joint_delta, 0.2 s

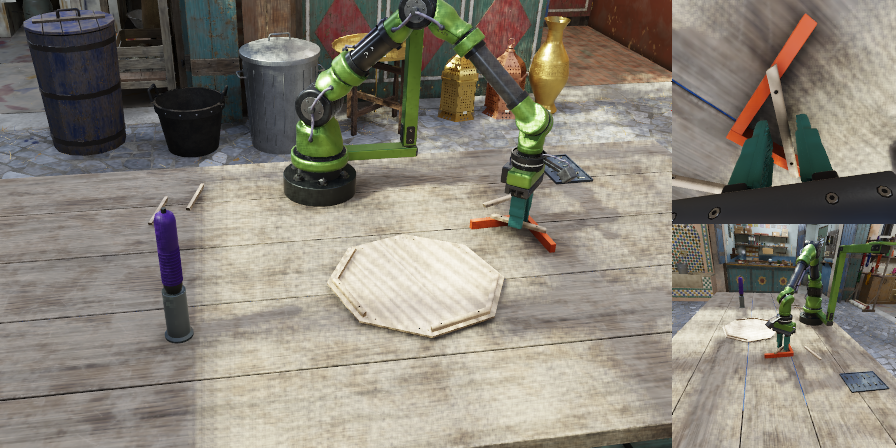R joints -60 39 -5 94 -11 56 169, 257 385 795, 0 -1 -100, 75 -66 0, 26. Camera 1481 -205 1527, -86 14 -50, 16 99 1

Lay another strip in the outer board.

R505500507500494500504474
